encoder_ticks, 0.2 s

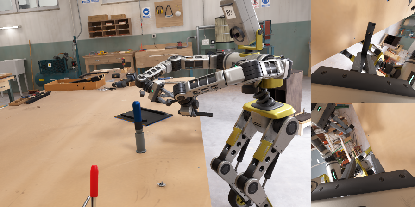R joints 94 35 -109 60 -21 95 -18, 463 -140 141, -52 70 -49, 30 -39 -87, 45. L joints 99 24 -114 68 -29 87 -19, 435 68 116, -57 -46 -68, -53 -42 73, 14. Torso joints 303. Base. Camera 1077 1181 521, -36 -90 -26, -92 39 -8
3113,2447,806,2731,1814,3125,1838,45,3169,2324,752,2822,1722,3036,1829,14,303,0,0,2048

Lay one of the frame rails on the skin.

3057,2486,862,2792,1927,2970,1903,45,3132,2428,796,2923,1828,2923,1915,1,303,0,0,2048
